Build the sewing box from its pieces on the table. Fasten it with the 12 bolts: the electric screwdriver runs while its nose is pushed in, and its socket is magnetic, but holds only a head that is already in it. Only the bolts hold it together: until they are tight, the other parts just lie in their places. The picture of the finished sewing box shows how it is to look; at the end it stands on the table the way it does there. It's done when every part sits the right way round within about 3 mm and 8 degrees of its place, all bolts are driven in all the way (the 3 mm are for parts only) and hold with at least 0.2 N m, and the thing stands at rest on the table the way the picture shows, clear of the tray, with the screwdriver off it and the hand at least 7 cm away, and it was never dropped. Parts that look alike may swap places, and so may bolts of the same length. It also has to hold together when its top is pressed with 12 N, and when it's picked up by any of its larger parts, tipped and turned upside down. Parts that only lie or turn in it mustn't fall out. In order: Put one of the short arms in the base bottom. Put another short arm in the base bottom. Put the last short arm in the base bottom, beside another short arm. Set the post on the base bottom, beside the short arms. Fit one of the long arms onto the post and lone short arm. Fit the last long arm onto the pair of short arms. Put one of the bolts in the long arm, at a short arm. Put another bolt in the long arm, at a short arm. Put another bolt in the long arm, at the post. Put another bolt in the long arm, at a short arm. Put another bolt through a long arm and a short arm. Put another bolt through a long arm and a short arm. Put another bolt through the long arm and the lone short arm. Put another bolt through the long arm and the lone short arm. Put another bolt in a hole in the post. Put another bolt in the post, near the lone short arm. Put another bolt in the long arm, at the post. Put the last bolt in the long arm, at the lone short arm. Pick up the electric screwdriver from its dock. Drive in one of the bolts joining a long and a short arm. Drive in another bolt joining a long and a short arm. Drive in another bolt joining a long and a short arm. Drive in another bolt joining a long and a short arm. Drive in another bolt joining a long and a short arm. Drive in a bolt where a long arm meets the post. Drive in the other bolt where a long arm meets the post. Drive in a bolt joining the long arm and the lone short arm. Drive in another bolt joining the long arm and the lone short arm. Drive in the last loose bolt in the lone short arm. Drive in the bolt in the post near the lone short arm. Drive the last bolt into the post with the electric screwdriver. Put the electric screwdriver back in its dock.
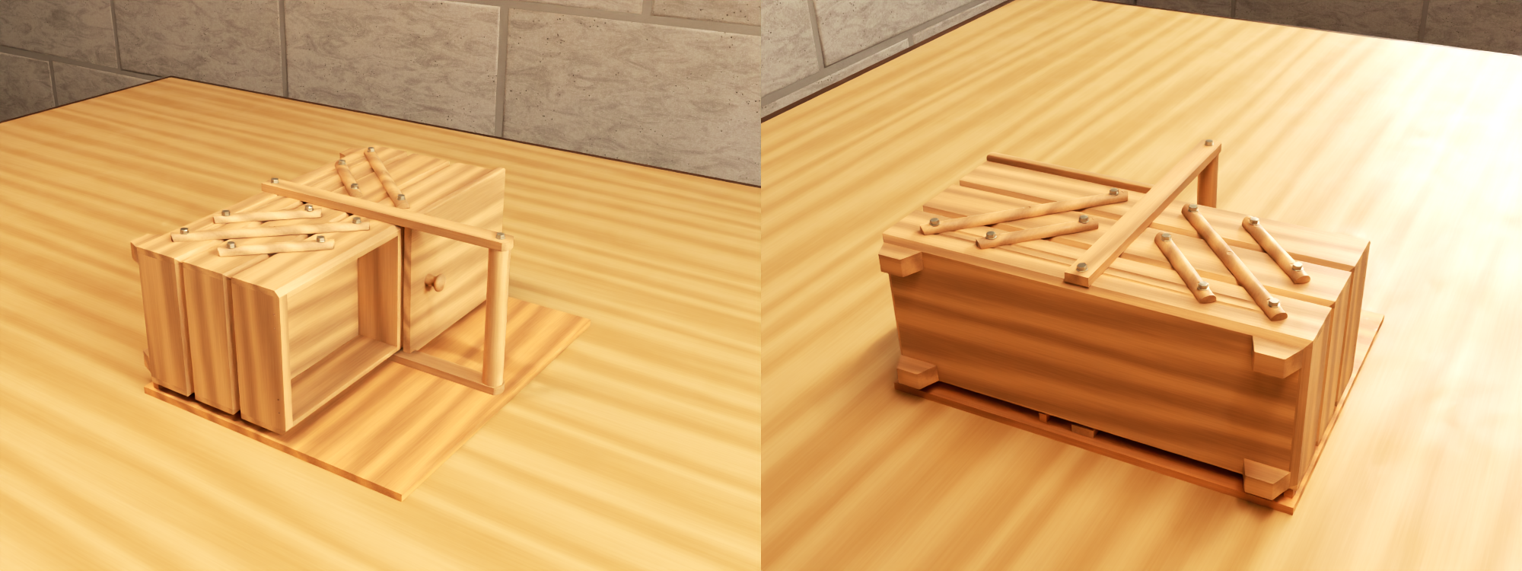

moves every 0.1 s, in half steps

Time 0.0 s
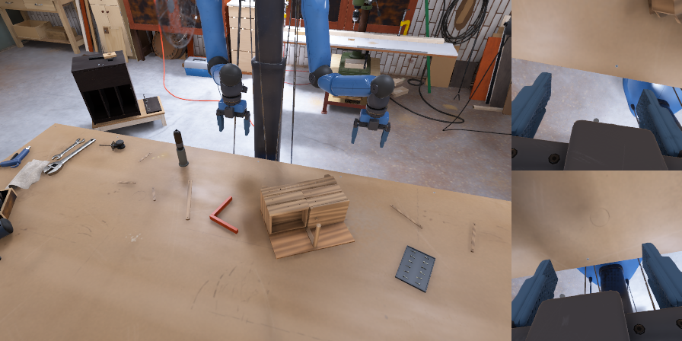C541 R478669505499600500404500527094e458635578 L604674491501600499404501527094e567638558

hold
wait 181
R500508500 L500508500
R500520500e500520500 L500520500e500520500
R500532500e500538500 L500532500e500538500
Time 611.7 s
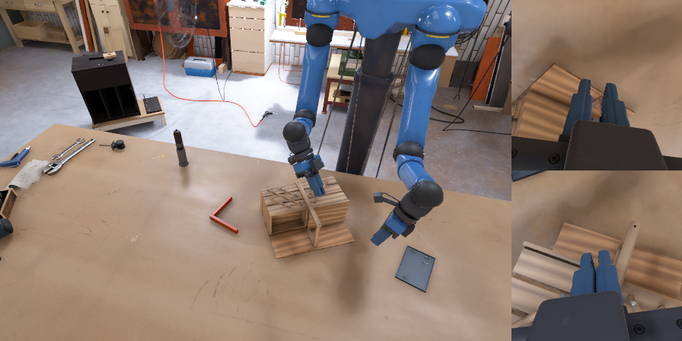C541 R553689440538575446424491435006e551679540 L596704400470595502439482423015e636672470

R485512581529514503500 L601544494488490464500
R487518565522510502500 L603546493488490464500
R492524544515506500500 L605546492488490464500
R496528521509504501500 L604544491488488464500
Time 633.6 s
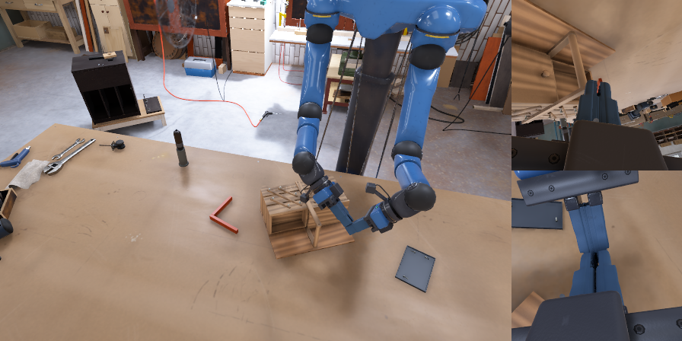C541 R571688406557551436446465423006e553660522 L571693403434575510447464423002e634671470

L500500500500500500508
hold
R500498500
hold
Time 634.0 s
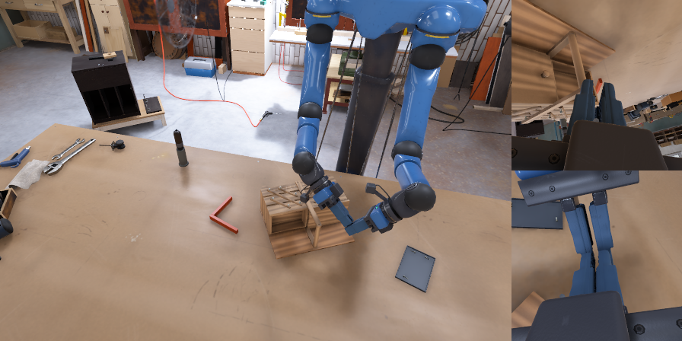C541 R571688406558551436446465423006e553660521 L571693403434575510447464423010e634671470

hold
R499498503 L502498499
R495490509503502501500 L514490497
R490484513505504502500 L530484490
R482490514513510501500 L553496481497496493500
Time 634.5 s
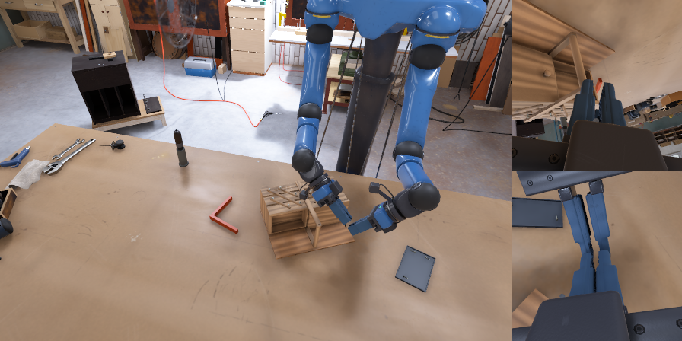C541 R570686407556553436446466423006e552662523 L574691402434575510447464423010e635671469

R474500510522516500500 L569516474495492483500
R468508511527518502500 L579538472492490475500
R464508512529520503500 L581556470491490471500
R464508512529522503500 L581564472490490470500
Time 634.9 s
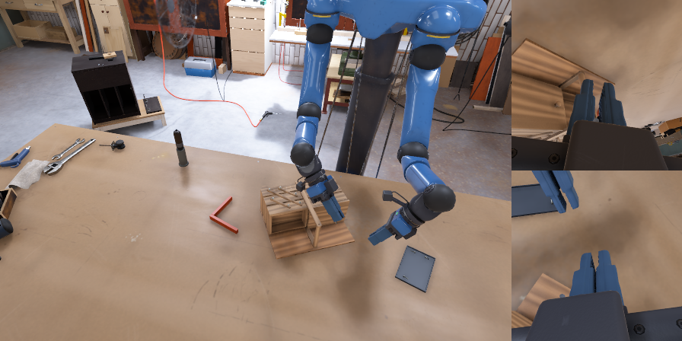C541 R563687410547565441435479426006e552661522 L591699396448585502447469421010e639672469

R465508516530522501500 L582564474489488468500
R466510518530522501500 L582564474489488468500
R467510515529520503500 L581566472489488468500
R473516513525516503500 L582564469489488468500
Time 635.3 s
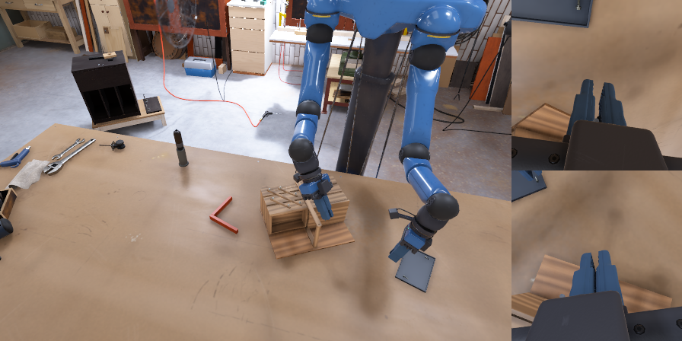C541 R555689413537578450424494435006e550656519 L609713390470595491447476419010e642675471

R478520511520514501500 L581562470490488470500
R488526507512508502500 L563556475492492475500
R496526501 L543548483495494483500
R500516500500500500500 L522538491496496491500
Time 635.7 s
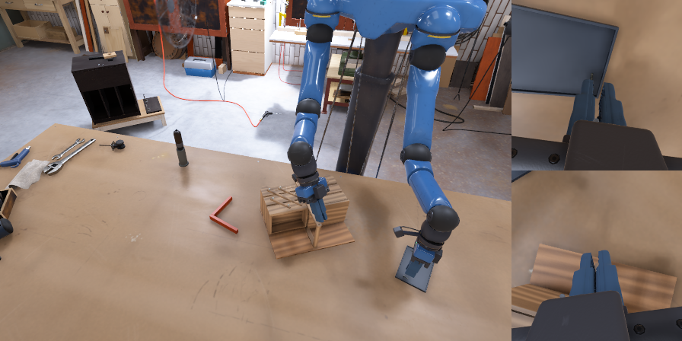C541 R552695415533583456420499440006e550654518 L623726385489598485448481416010e644675472

L507530497
L502518499
hold
hold
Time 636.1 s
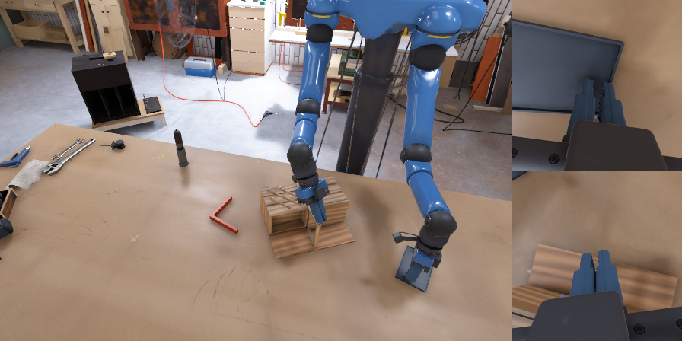C541 R552695415533583455420500440006e550655518 L624730384490598484449481416010e644675472

hold
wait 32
R500502500 L500500500
R502506499 L500504500499496498500
R503508501 L500510500499494498500
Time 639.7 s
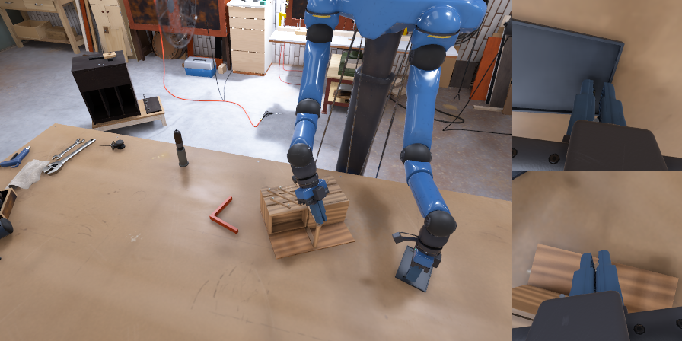C541 R552696415533583456420500440006e550654518 L624731384491598483450481416010e644675472

R501506502 L498512501500496500500
R500504500 L500508500
R500504500 L501502504
R501504502 L502500506502500499500
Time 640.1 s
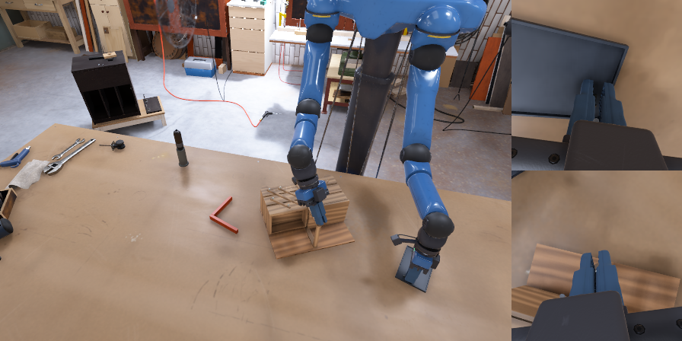C541 R552697415533583455420499440006e550655518 L624733384491598483451481415010e644676472

R501504502 L501502504510500494500
R500504500 L501502502519500488500
L503504501521500487500
L503502501520500490500
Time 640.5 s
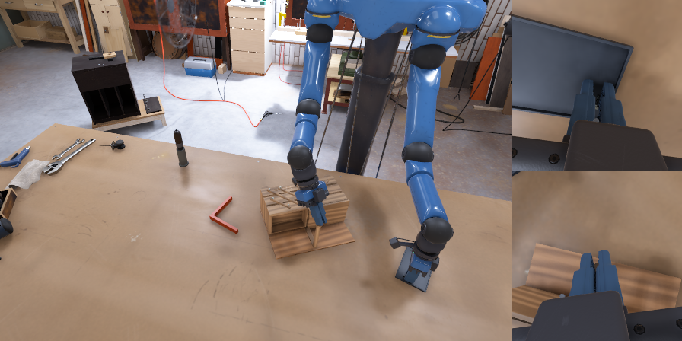C541 R552698415533583455420499440006e550655518 L624733385498600495450494413009e641669466

L503500501510500494500
hold
R501498502 L501500502500500500500
L501500502500500500490
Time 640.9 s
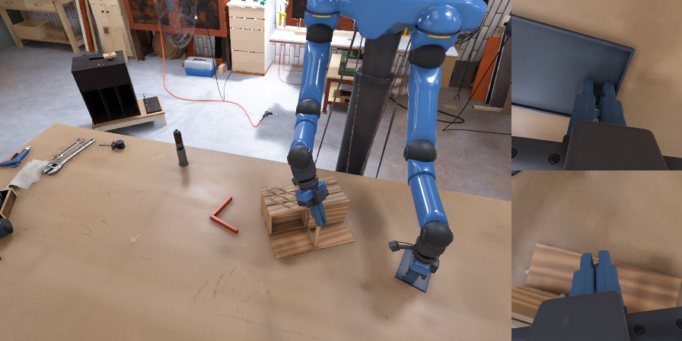C541 R552698415533583455420499440006e550655518 L625733385501600500450500413010e640665462

hold
hold
hold
L500500500
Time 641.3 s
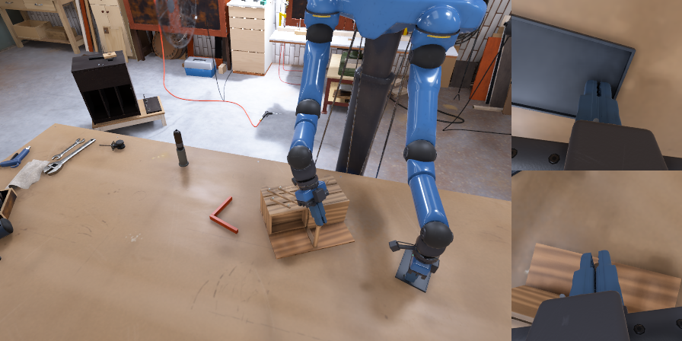C541 R552698415533583455420500440006e550655518 L625733385501600500450500413002e640665462

hold
hold
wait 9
L501486502
R500502500 L501472502
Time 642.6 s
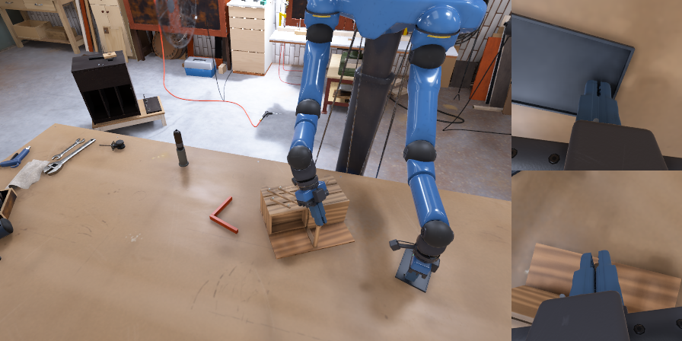C541 R552698415533583455420500440006e550655518 L625731385501600500450500413002e640665463

R501502502 L501464502
R501502502 L498466501
R501504502 L498478501
hold
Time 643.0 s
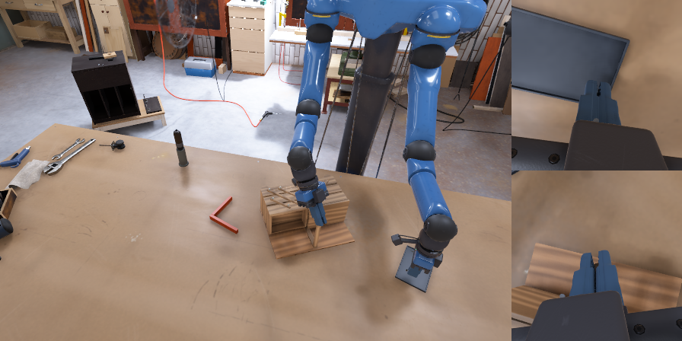C541 R552699415533583455420499440006e550655519 L625726385501600500450500413002e640666463

R500504500
hold
R501504502
hold
hold
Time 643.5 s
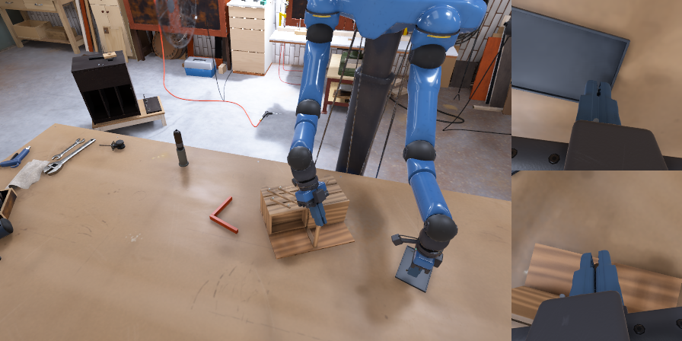C541 R552699415533583455420499440006e550656519 L625726385501600500450500413002e640666463

hold
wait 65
R501504502502500499514
R501504502502500499504
R501496502 L494494502501500502500
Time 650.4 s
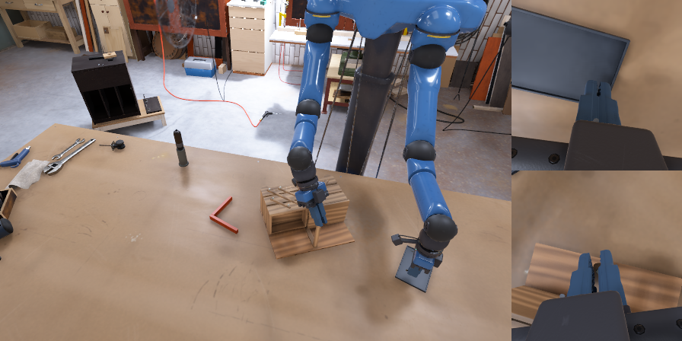C541 R553700415533583456420500440016e550655519 L624726385500600500450500413002e640666463

R500478500 L481486506503502507500
R501460497496498500500 L460476512504504516500
R507454495488492496500 L439464516506506521500
R512456493480488493500 L426454521509508527500
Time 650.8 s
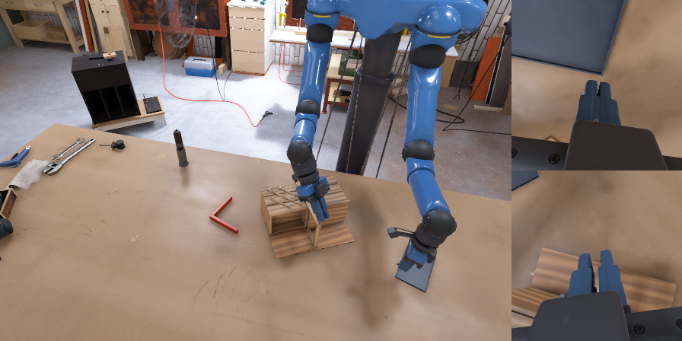C541 R554691414536580452422497437010e550656519 L614720388488599504447497415002e639666463

R513460490475484491500 L418448522510508530500
R515460490470482490500 L416448523510508530500
R515458490468482491500 L416448523510510530500
R518460491470482490500 L417446525511510532500
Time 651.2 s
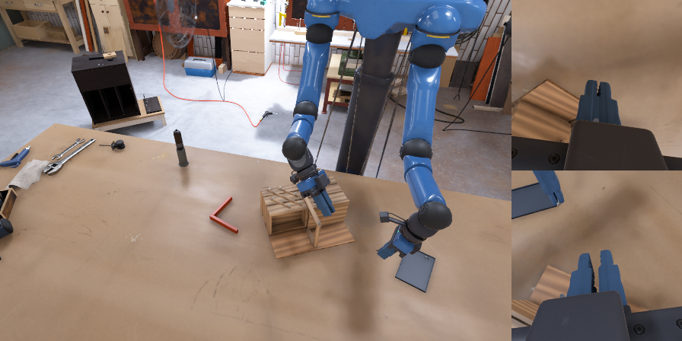C541 R557683412549565442431488429010e548659522 L595708393466593512443490418002e636663462

R519458488470480489500 L415444525511508532500
R518464486472482490500 L415444525511508532500
R516478485475486493500 L416444527511510532500
R515496483483490494500 L420444526510510530500
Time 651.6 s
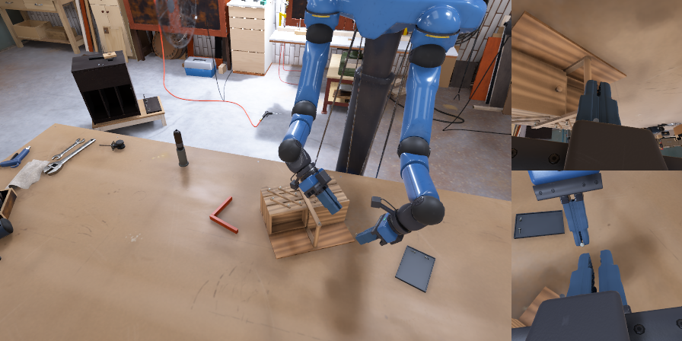C541 R561677409560549437439478424010e547659522 L577696398446581522441482421002e633660461

R513512484 L426448525509508529500
R510518487 L437456521508506525500
L457468515505504517500
L474480510502502510500
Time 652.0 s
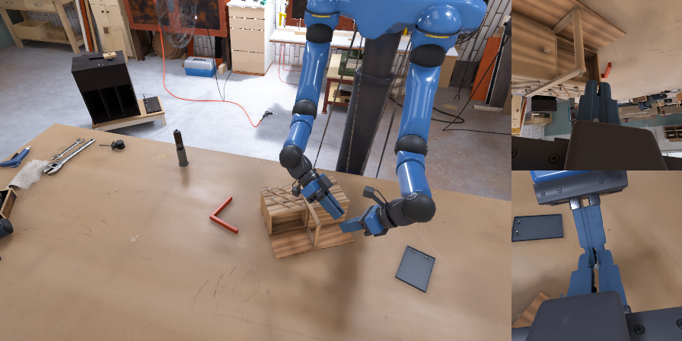C541 R563679406561548437440477424010e547657520 L564687402435571528441477423002e629658460

hold
L498498501501500502500
hold
hold
hold
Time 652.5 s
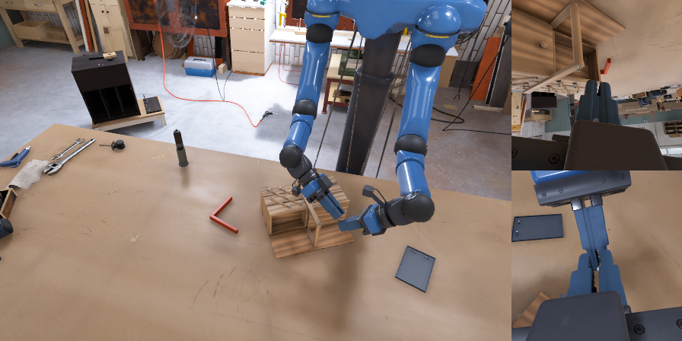C541 R562679406561548437439477424010e547657520 L564687402434570529441476423002e629657460

hold
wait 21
R503502497
R506508493
R506510493
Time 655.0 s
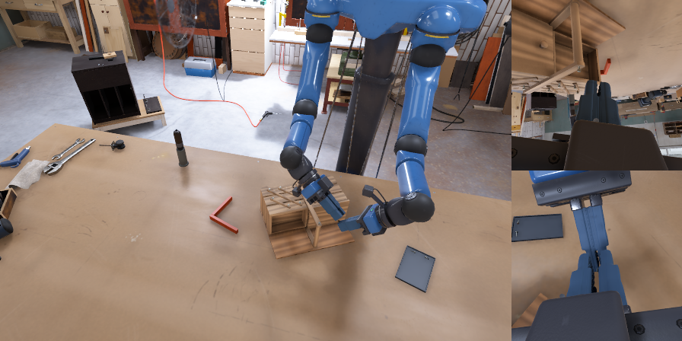C541 R563680406561548437440477424010e547656520 L564687403434570529441476423002e629657460

R506508493
R504504494
hold
hold
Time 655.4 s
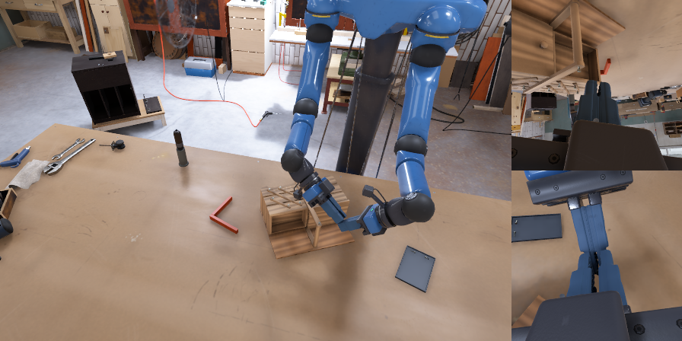C541 R564681404561548437440477424010e548654519 L564687402434570529441476423002e629657460

R501500502498500501490
R501500502
hold
hold
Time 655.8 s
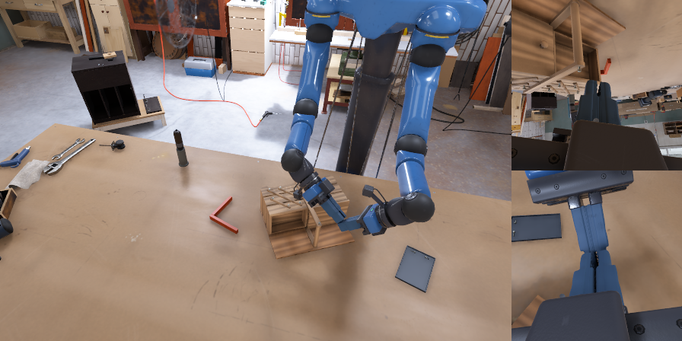C541 R564682404561548437440476424006e548655519 L564687403434570529441476423002e629657460

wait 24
L500500500500500500514
L500500500500500500508
hold
hold
hold
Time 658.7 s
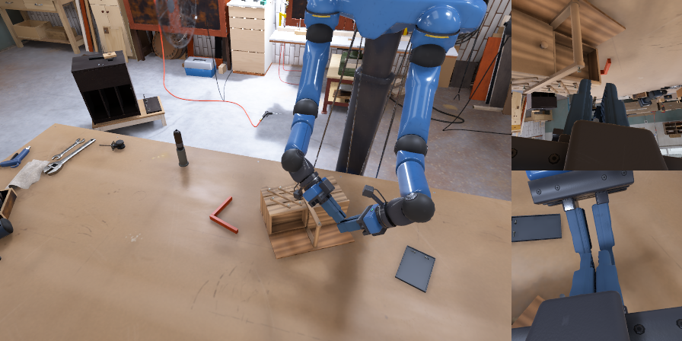C541 R564681404561547437440476424006e548655519 L564687402434570529441476423012e629657460

hold
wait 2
R497498503 L504496499
R494490511502500499500 L518488491
R489488526504504500500 L535488484499500496500
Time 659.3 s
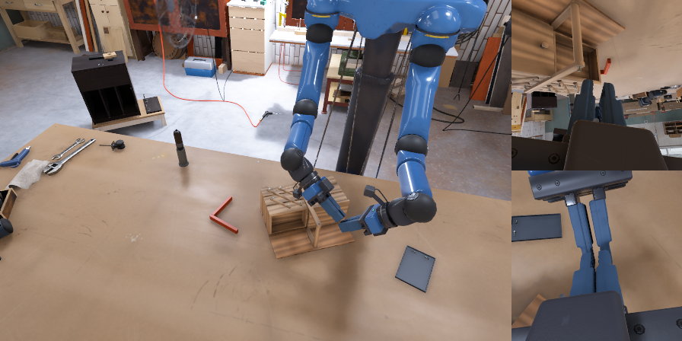C541 R563681405561548437439477424006e547656520 L565686402434570529441476423010e630657459

R482498546512510504500 L552504479494498490500
R475510562519516505500 L566528478490496480500
R471514572522520506500 L570556481487496473500
R467516578525522507500 L571572484484496470500
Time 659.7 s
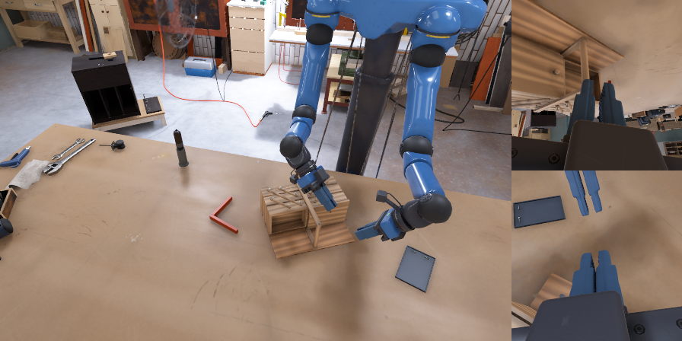C541 R558682418552558437432483429006e548668529 L579692397444580522440479423010e634658459

R466516581526522507500 L575576489485496467500
R466514582526522507500 L577570493484496465500
R467516584526524507500 L579562494484496465500
R465518585526524507500 L582554495486494465500
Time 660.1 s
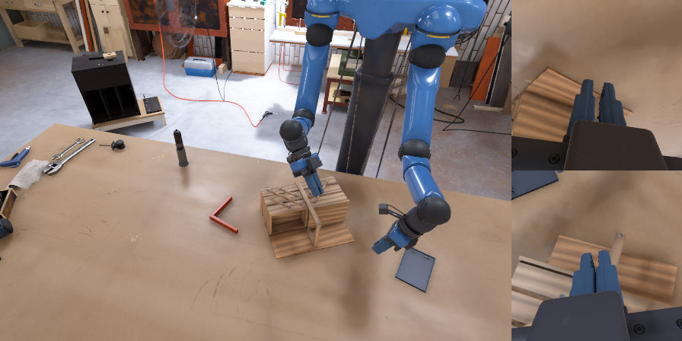C541 R550685436537572441420492440006e550678539 L596708395466593511438486423010e637666464

R467518584527522509500 L585548498488496464500
R469518584529522508500 L589544501488496466500
R469516584526522507500 L590538505488496466500
R471516578525522507500 L591532507490496463500
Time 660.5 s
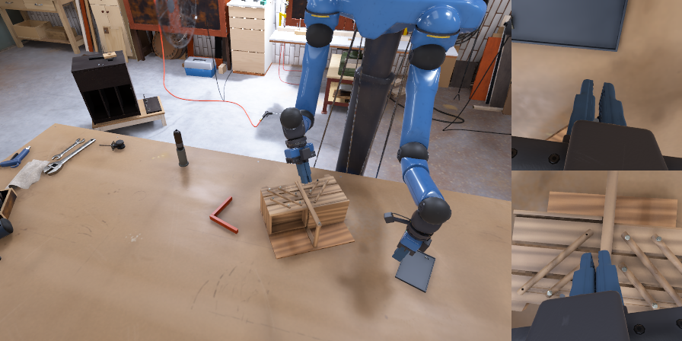C541 R543688455523584451411498454006e551683546 L616717395491600501438495422010e640673470

R478522563522518506500 L592528510491496463500
R484526545516512502500 L592524515492496464500
R492530523 L591516517492496464500
R496528506503502501500 L585510518494498464500
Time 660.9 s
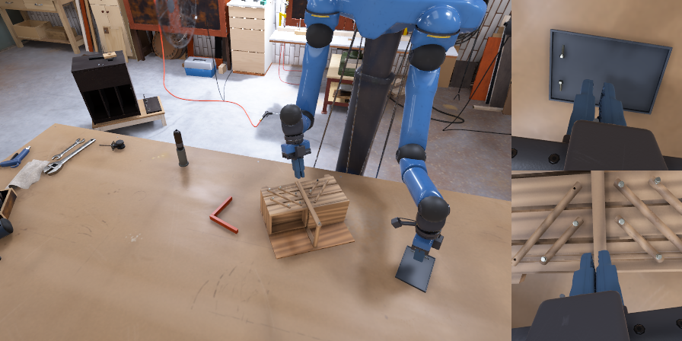C541 R539694465517590459407500463006e551686551 L636723398518598495440507420010e642680477

R500516500501500502500 L574512518496498469500
L555516514497496477500
L532524509498498486500
L512526504
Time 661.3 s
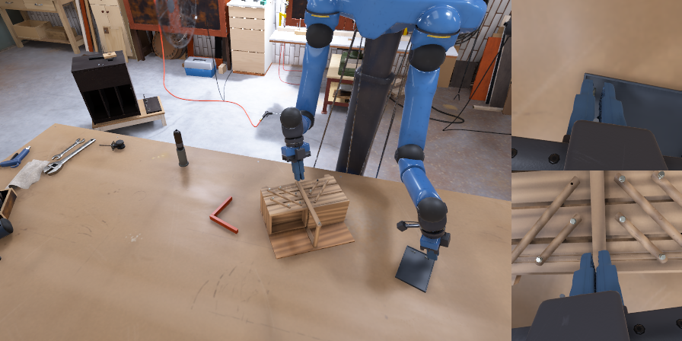C541 R539696465516590459407499463006e552687552 L648726401535593494444516419010e644683482

L501516502
hold
hold
hold
hold
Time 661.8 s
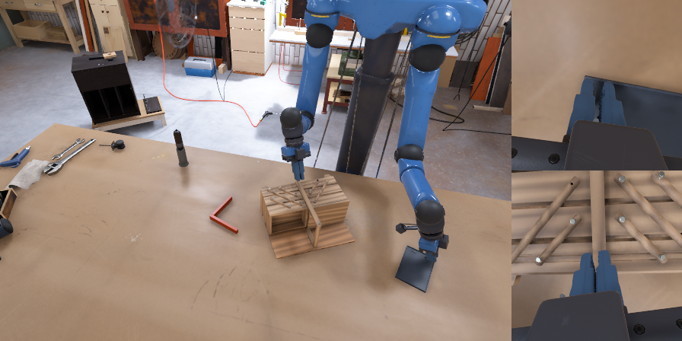C541 R539696465516590459407500463006e552687552 L649728401536593494444516419010e644683482

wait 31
R500502500 L500500500
R500506500 L502502499500504500500
R501508502 L502504499500508500500
R501506502 L500504500500510500500
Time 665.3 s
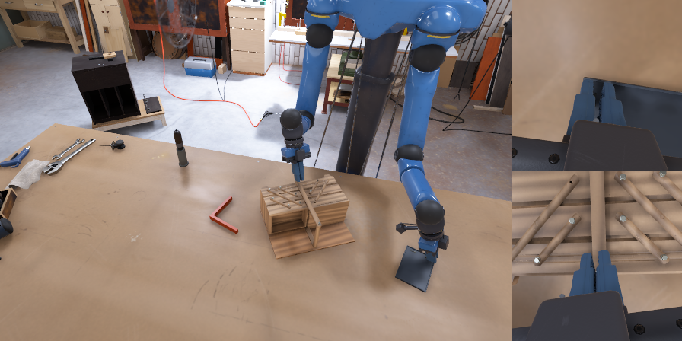C541 R539697465516590459407500463006e552687552 L649729401536593492441516421010e644684483

R500504500 L500504500498510501500
R500504500 L500506500498510501500
R500504500 L501508502500508500500
R500504500 L501510502
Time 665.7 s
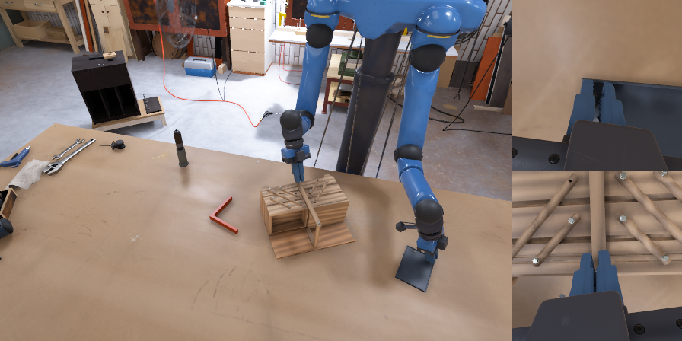C541 R539698465516590459407500463006e552687553 L649731401535593490436516425010e645685485

R500504500 L498508501500502500500
L497504497
L499502496497500503500
L499502498492500507500
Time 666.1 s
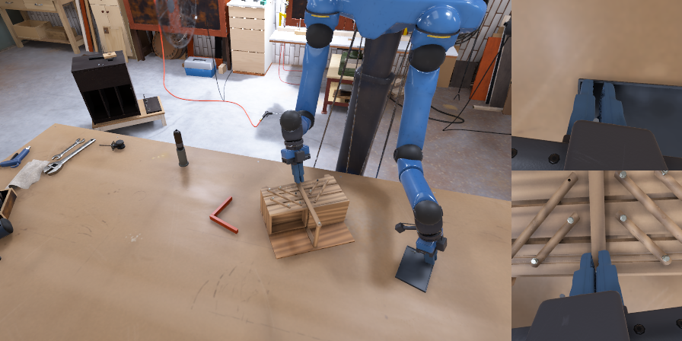C541 R539699465516590459407500463006e552687553 L648732401533594488435513425010e645685485

L500502500487500512500
L500504500484500513500
L500502500487500512500
L500502500494500507490
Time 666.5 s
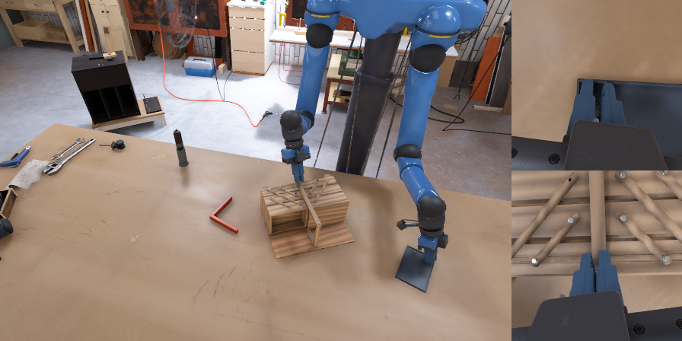C541 R539699465516590459407500463006e552687553 L648732401525594479434501425010e647688490

hold
hold
hold
hold
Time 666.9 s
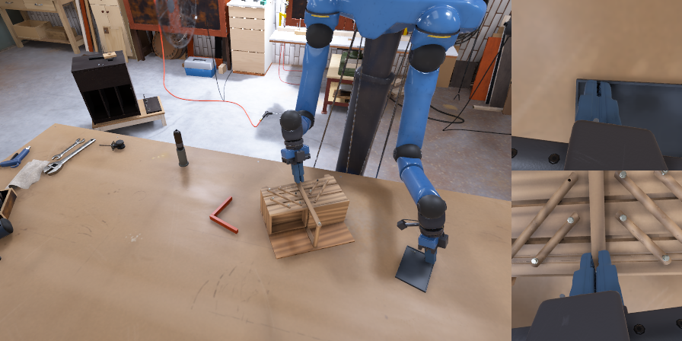C541 R539699465516590459407500463006e552687553 L648732401525594478434500425002e647688491

hold
hold
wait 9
L500498500
R503500501 L500484500
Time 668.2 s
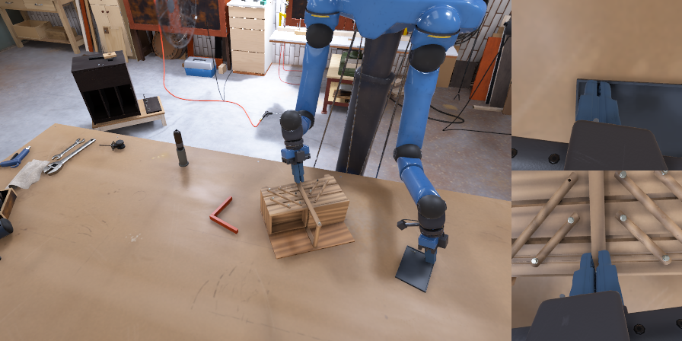C541 R539699465516590459407500463006e552687553 L648732401525594479434500425002e647688491

R503502501 L500470500
R501502502 L500466500
R500502500 L500470500
R500502500 L500482500
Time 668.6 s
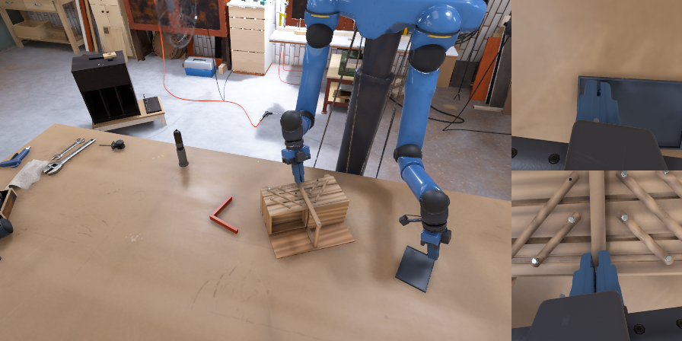C541 R540699465516590459407500463006e552688553 L648726401525594478434500425002e647688490

R500502500
R500502500
R500502500
hold
hold
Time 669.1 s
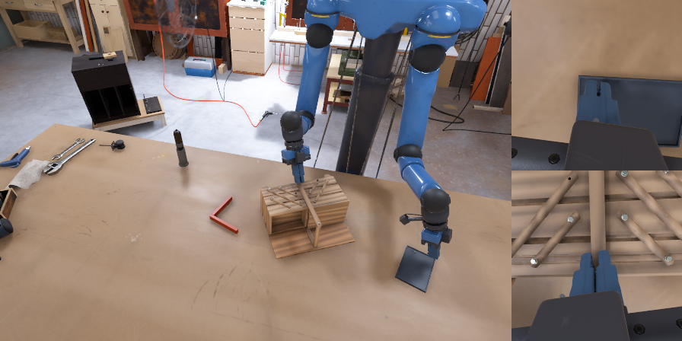C541 R540700465516590459407499463006e553688554 L648725401525594479434500425002e647688489

hold
hold
hold
hold
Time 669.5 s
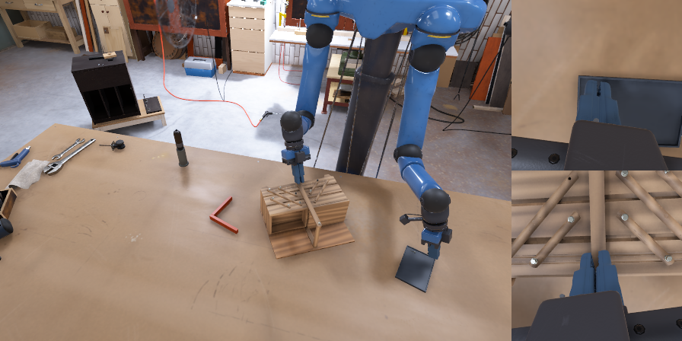C541 R540700465516590459407499463006e553688554 L648725401525594479434500425002e647688489

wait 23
R500502500500500500514
R500502500500500500504
R500500500
R500488500 L482496499500500506500
R500472500500500500503 L461492499499498513500
